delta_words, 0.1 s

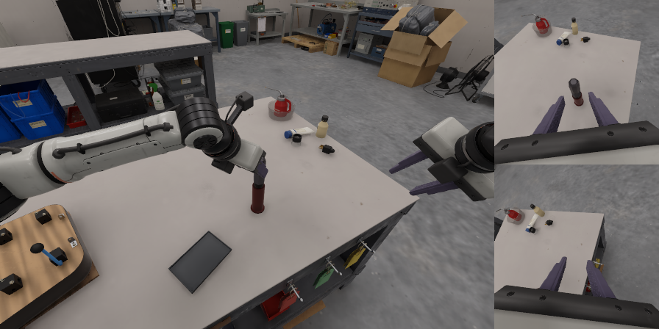R 355 342 345, 7 85 53, 56 41 -72, 50. L 12 374 420, 32 80 51, 85 1 -53, 60. Base. Camera 599, 0 66 76, 100 0 0

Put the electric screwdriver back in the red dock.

done
